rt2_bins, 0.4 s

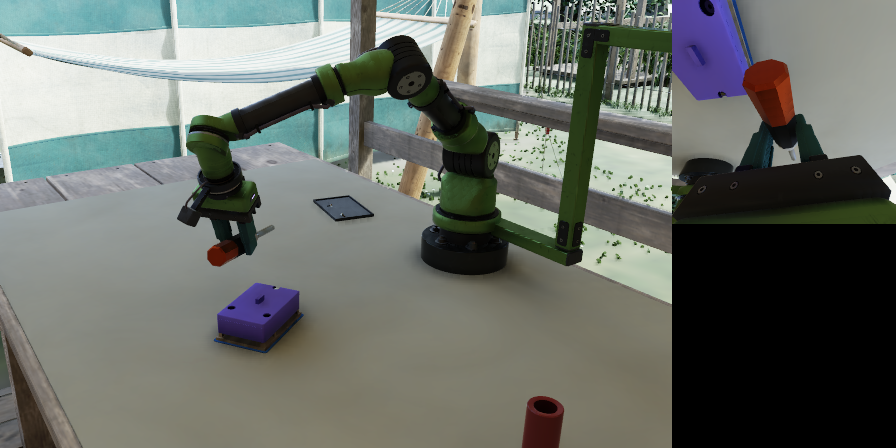R 447 -89 100, -29 -22 -93, 61 -79 0, 33. Camera 923 906 548, -53 -77 -35, -83 56 1

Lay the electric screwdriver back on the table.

0 158 113 85 114 147 102 255
